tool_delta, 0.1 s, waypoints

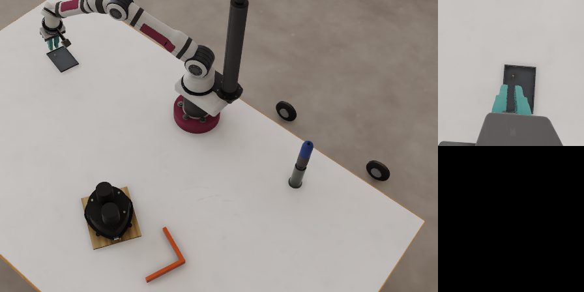R -518 1570 1481, -19 95 26, 80 -1 61, 11. Camera 1655, 5 83 56, 100 -6 0

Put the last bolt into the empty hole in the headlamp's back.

R507505555499502504500
